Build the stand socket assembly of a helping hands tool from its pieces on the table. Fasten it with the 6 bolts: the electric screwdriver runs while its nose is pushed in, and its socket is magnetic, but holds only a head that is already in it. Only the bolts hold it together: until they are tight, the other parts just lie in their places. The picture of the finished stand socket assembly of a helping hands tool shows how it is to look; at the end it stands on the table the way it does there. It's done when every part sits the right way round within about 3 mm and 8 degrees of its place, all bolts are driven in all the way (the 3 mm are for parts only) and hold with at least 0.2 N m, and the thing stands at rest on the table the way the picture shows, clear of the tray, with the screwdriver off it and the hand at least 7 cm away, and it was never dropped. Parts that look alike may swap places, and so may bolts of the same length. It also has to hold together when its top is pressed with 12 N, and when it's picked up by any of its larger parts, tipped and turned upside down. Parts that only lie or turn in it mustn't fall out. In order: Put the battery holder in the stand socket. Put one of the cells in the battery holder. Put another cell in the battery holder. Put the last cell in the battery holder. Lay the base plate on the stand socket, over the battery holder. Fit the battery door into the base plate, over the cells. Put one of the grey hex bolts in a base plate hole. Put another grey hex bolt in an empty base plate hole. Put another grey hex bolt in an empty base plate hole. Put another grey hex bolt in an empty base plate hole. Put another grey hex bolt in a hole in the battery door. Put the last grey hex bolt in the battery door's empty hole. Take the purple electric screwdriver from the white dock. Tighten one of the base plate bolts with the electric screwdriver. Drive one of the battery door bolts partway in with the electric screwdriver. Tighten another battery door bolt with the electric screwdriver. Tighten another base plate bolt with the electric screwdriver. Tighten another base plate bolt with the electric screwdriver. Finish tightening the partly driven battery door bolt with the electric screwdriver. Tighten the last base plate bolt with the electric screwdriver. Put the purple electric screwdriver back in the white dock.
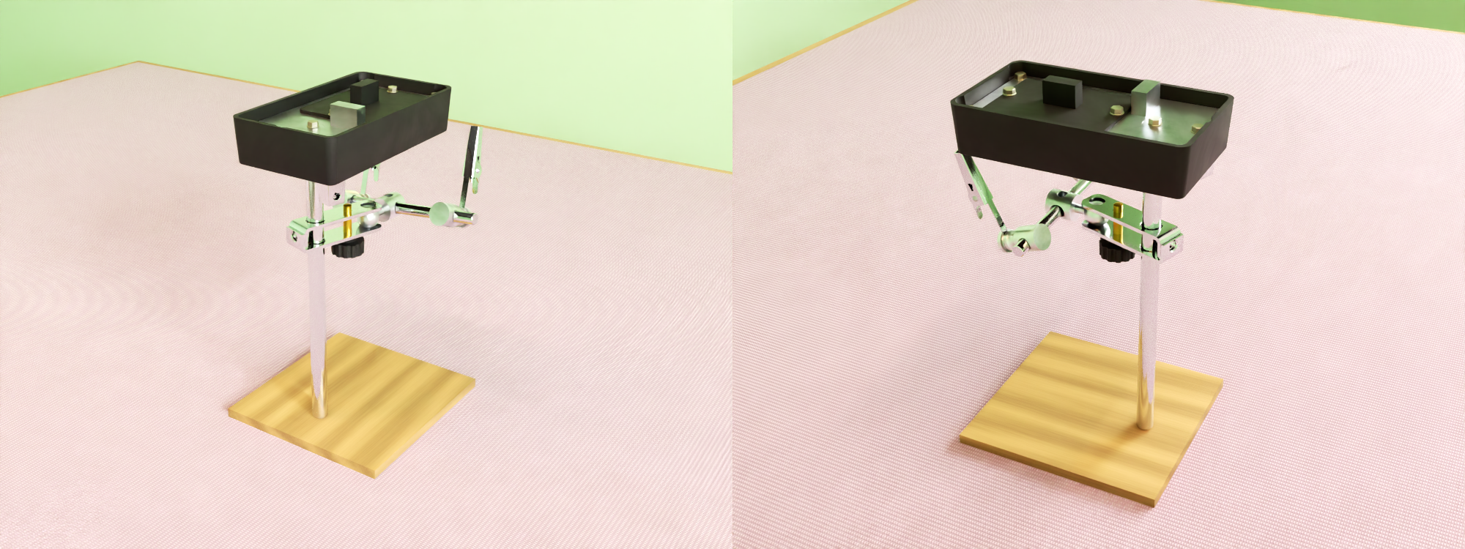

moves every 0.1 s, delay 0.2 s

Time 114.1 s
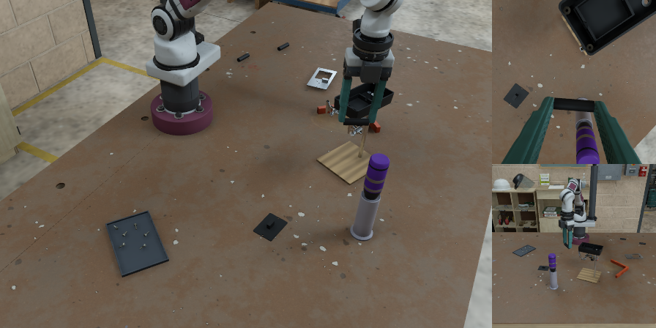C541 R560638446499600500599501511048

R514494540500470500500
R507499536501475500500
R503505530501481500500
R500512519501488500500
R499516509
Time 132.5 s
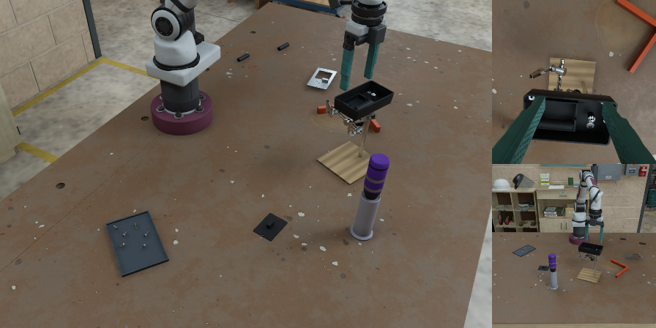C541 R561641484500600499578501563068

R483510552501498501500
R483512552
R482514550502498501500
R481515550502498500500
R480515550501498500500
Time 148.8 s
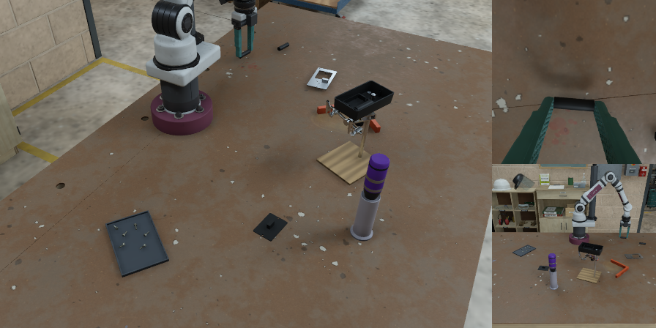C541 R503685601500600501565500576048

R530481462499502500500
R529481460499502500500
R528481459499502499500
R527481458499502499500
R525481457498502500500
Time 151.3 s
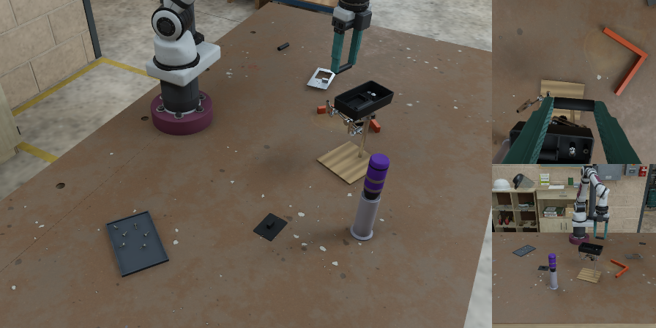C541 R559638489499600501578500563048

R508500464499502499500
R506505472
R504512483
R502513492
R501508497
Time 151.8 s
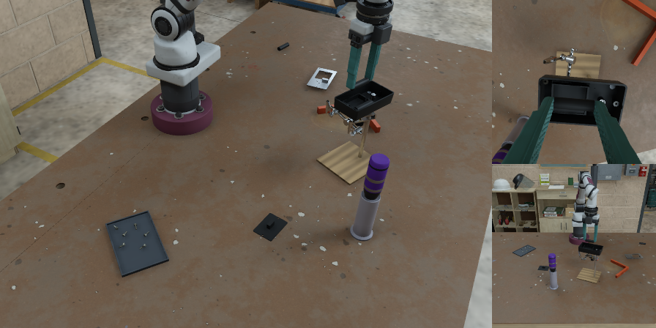C541 R563638470500600501579500562048

hold
R500500500
hold
hold
hold
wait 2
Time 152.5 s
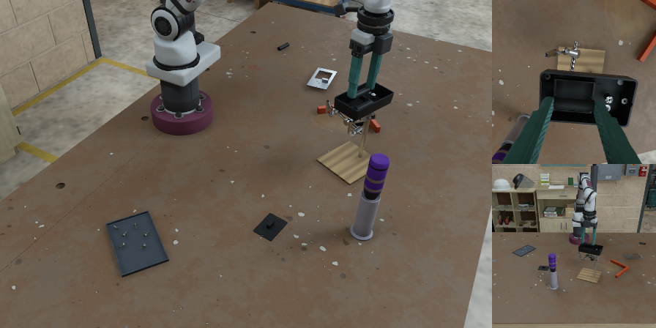C541 R564641469500600500579500562048

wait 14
R500501500501500499500
R500503500503500497500
R500504501504500494500
R500504500504500494500
R500504500504500495500
R500505500503500497500
R500504500
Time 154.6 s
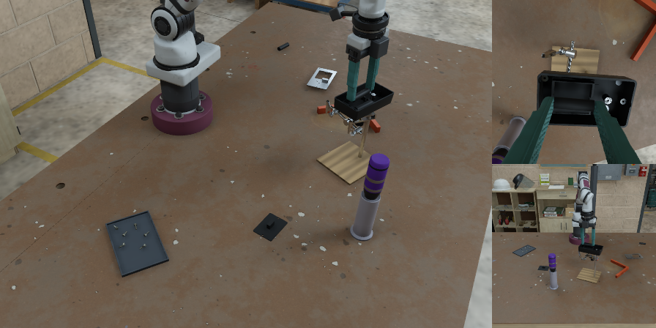C541 R564642469507600506578491561048

R500503500
R500503500
R500503500
R499502499499500501500
R498502499498500502500
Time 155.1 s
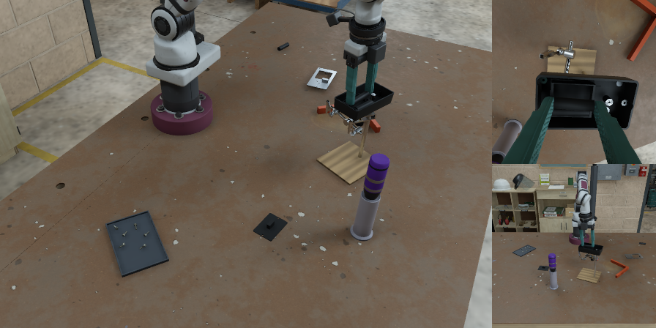C541 R564644469509599508578488561048

R499502500497500504500
R500503500496500505500
R501503500496500505500
R500502500497500504500
R500502500498500503500
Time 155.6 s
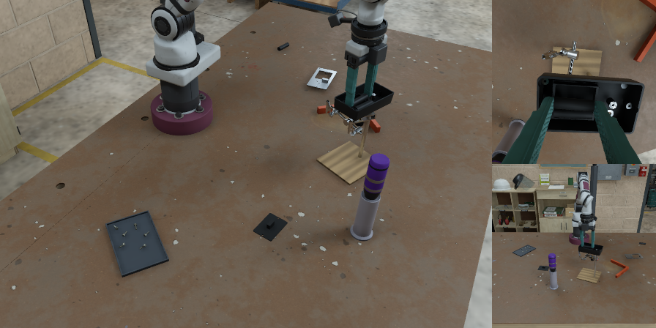C541 R563646469503600503579496562048

R500502500
R501502501
hold
hold
hold
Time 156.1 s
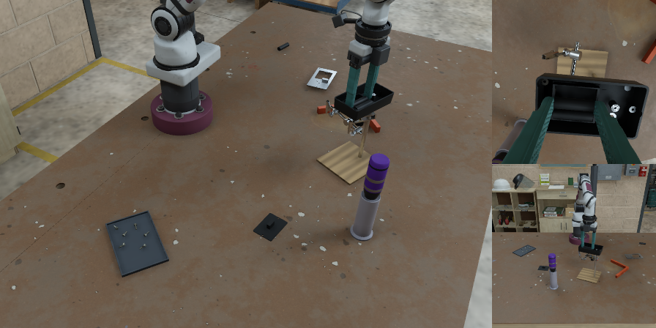C541 R563647469500600500579500562048

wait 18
R500500500500500500506
hold
hold
hold
hold
hold
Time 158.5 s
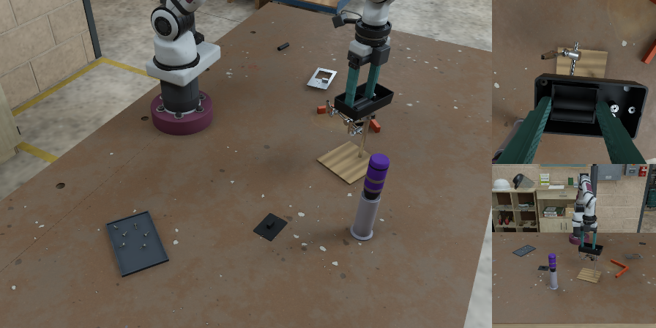C541 R564647469500600500579500562054

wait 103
R500499500
R500490502
R500481506500500500514
R498483521
R496492538500499500500
R495500549500498500500
R494505553
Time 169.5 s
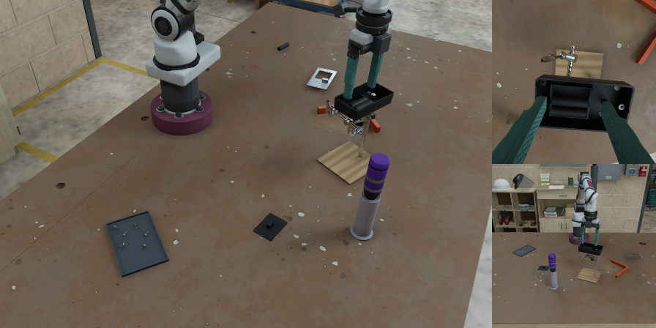C541 R563641475500600500579500562068

R493509555501498501500
R492512555501498501500
R491514554
R490515553501498500500
R489517552
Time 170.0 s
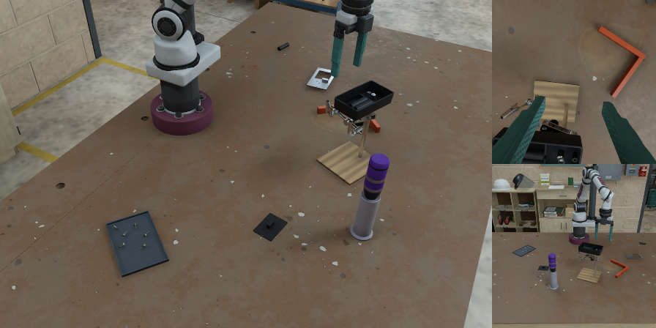C541 R559645503499600499576501564068

R489517551501498500500
R488518552501498500500
R489519552502498500500
R490519551502498500500
R491519550501498501500
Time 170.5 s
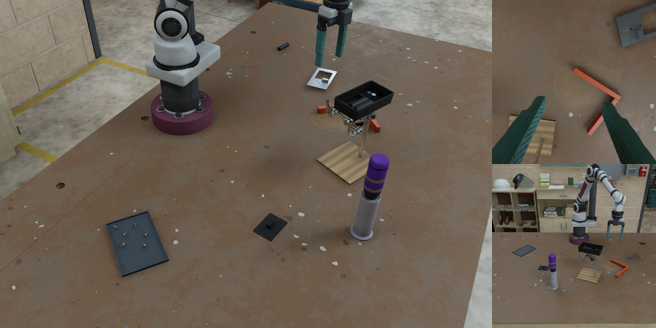C541 R554654530500600499574501567068

R491519551501498500500
R491520552502498500500
R490520551502498500500
R490520551501498500500
R490519551501498500500
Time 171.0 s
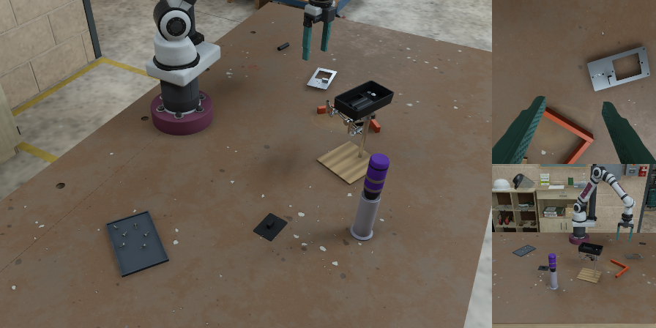C541 R549664557499600499572501570068

R490519552
R489518552502498500500
R488518551
R487518551502498500500
R487518551
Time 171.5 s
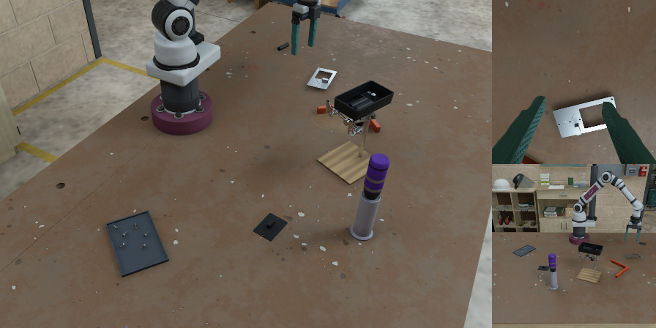C541 R543673583499600499569501572068

R486516550501499500500
R486515547501498500500
R487514542
R488512536502499500500
R490509529
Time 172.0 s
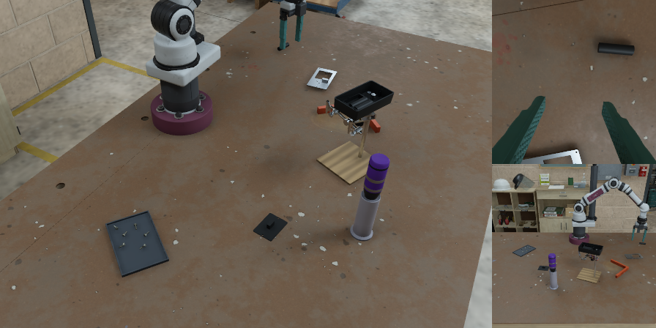C541 R536682608499600498567502574068

R492507523
R495505514
hold
hold
R500500501
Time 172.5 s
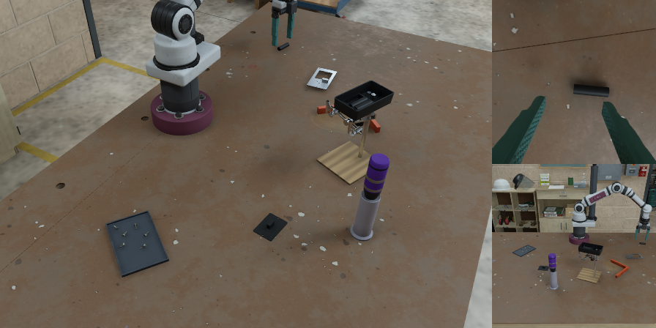C541 R531686620499600499567501574068

hold
hold
hold
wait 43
R501500501
R503503507
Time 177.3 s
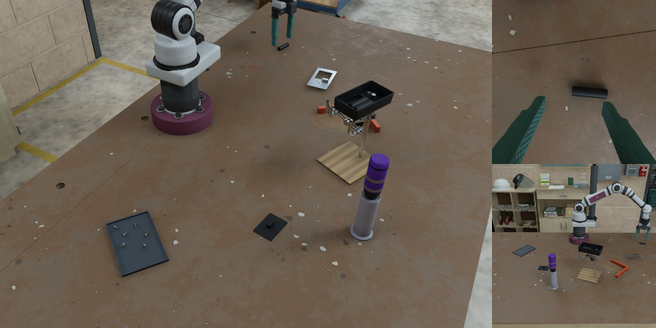C541 R531686620499600500567501574068

R504507512
R505511512
R504513510500501500500
R502512506
R501509502
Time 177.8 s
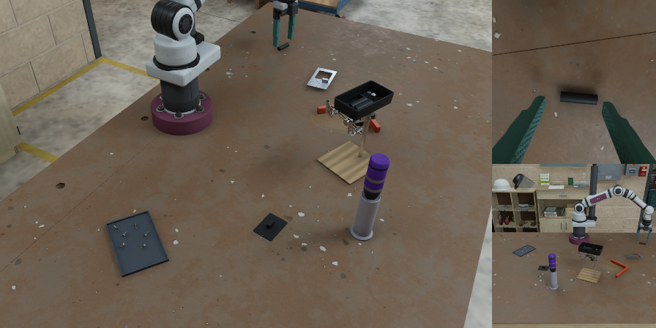C541 R533690625499600499567501574068

R501505500
hold
hold
R500500500501500499497
hold
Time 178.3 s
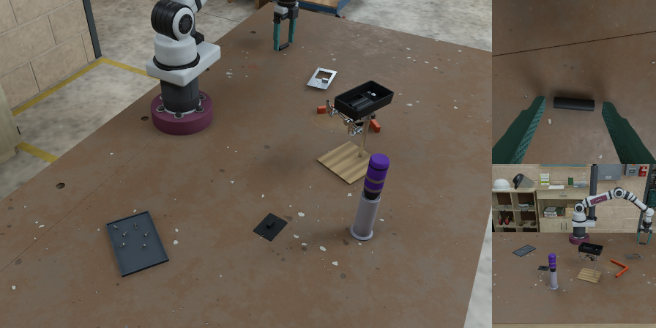C541 R534692625499600500568501574068

R499500500500500500500
R500500500499500500497
R500500500
R500500500500500500497
hold
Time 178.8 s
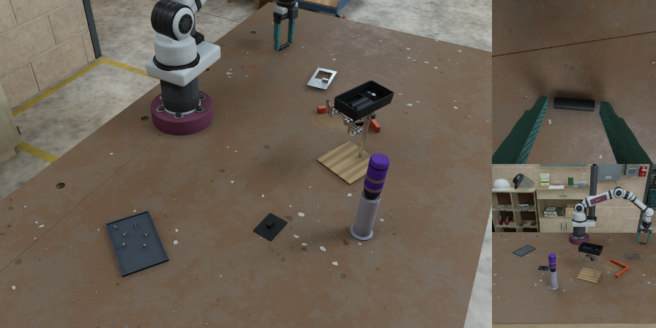C541 R534692625500600500568500574062

R500500500500500500497
hold
R500500500500500500497
hold
R500500500500500500497
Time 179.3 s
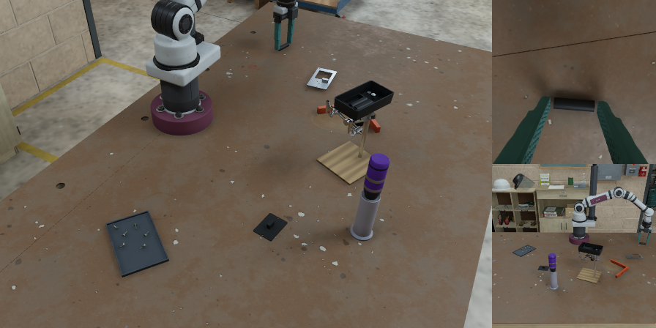C541 R533692625500600500568500574053

hold
R500500500500500500497
hold
R500500500500500500497
hold
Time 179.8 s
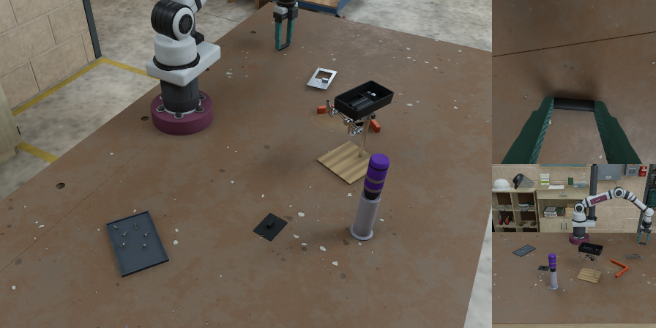C541 R533692625500600500568500574048

R500500500500500500497
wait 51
R500497499
R501488496
R503480489
R507479476
R510481464500501501500
R511482455
R510482452499501500500
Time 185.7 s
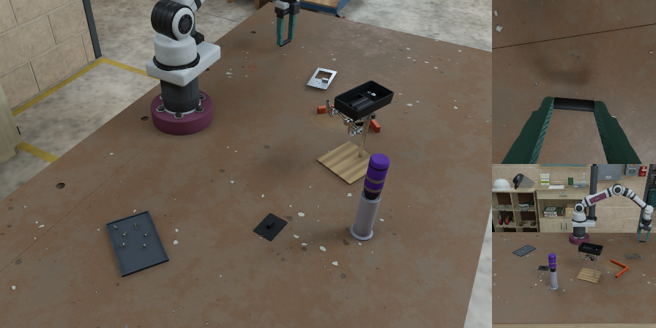C541 R536684616500600501568500573048

R509482450499502500500
R508482449
R507482448
R506483448498501500500
R506483449498502500500
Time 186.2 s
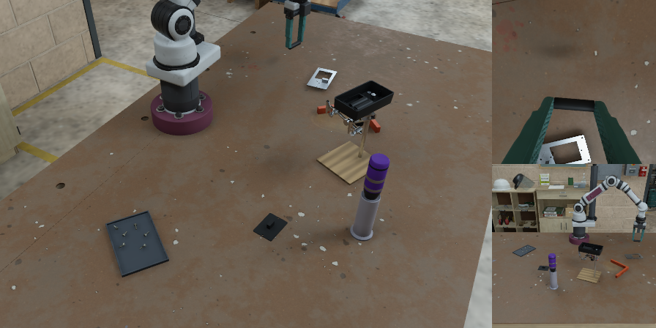C541 R541675593500600502569499572048

R506482449498502501500
R505482449498502501500
R504482449
R505481450499502500500
R506481450
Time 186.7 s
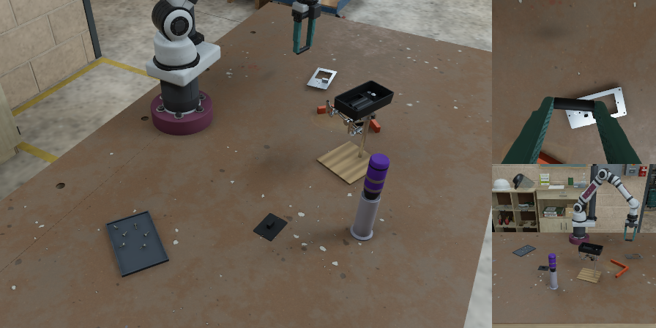C541 R544666566500600501571499570048

R505480450498502500500
R505480450498502501500
R507480450498502501500
R509481450498502500500
R510481450498502500500
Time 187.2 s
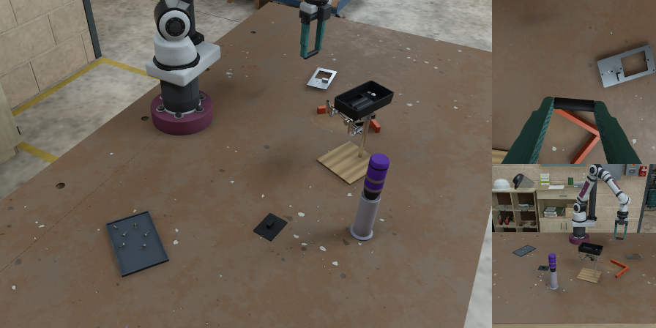C541 R547654538500600501574499568048

R510482450499502500500
R511483450499502501500
R512483450499502500500
R513485449498502500500
R513486448498502500500
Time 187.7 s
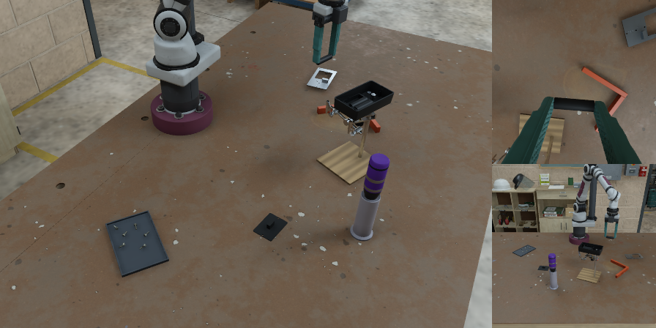C541 R553645512500600502576499565048

R513487448
R512488449499502500500
R510491452
R509493456
R507497462499501500500
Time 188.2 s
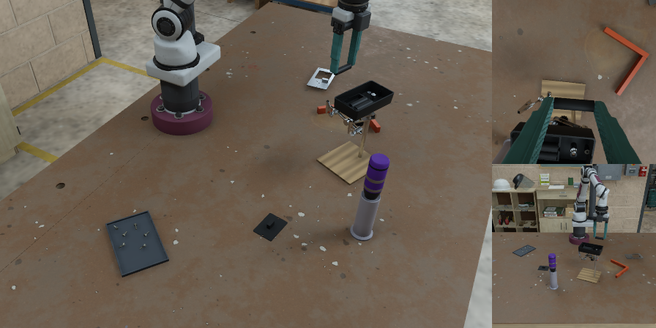C541 R558638489499600501578500563048

R505501469
R504508480
R503511489
R501508496
hold
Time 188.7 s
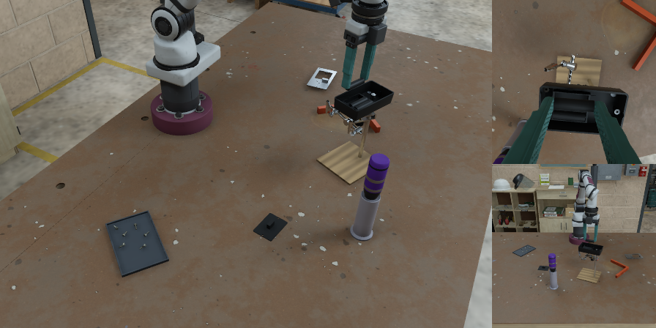C541 R561639473499600501578500562048

R500500500499501499500
hold
hold
hold
hold
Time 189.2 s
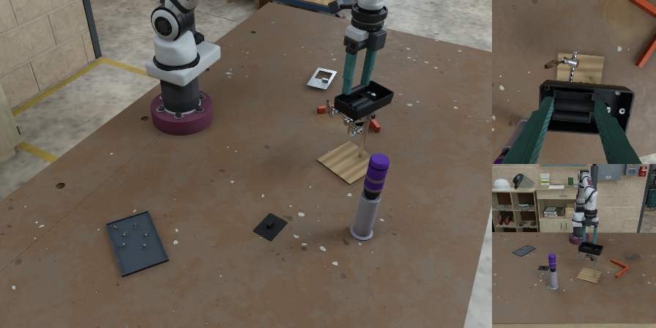C541 R561640473500600500579500561048

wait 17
R500502500502500498500
R500504500504499495500
R500506499505499494500
R501506500505500494500
R501505500503500496500
R500504500
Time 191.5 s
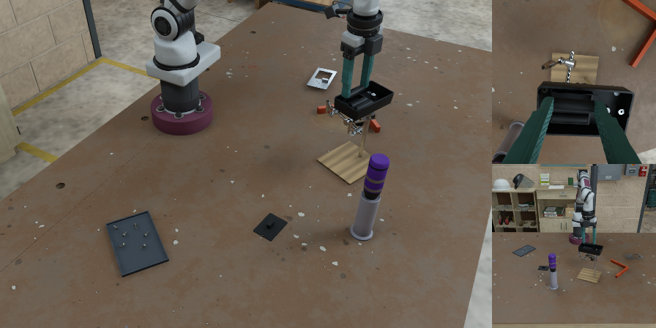C541 R561643473507600506578490562048

R500503500
R500503500
R499503500
R498502499
R498501499499500502500
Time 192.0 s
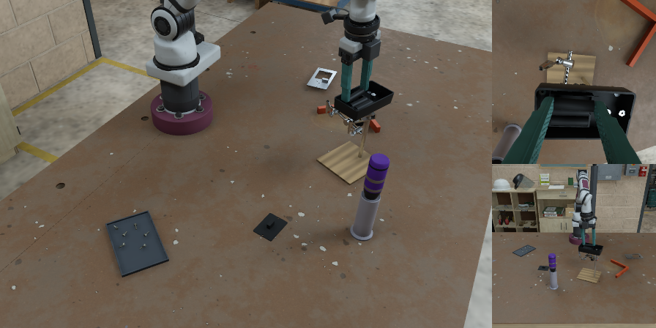C541 R561645472509599507578489562048

R499501499497500504500
R500502500496500505500
R501503500496500505500
R501503500496500505500
R500503500
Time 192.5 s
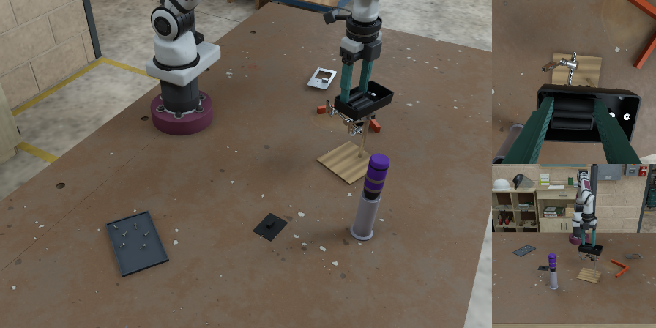C541 R561646472501600502578498562048

R500502500499500501500
R500501501
R501501502
R500501501
R500501499
